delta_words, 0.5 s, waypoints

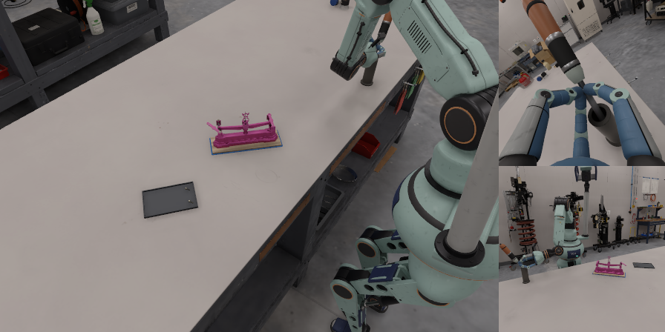R 454 695 1255, 60 18 78, 31 85 -43, 0, tips 0 -6 142, 11 5 145, -6 1 142. Base. Camera 836, 0 73 69, 100 1 0

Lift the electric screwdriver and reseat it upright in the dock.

R down 1 tipaway 0 close 1t500501499i488494493m506499497 B500500500
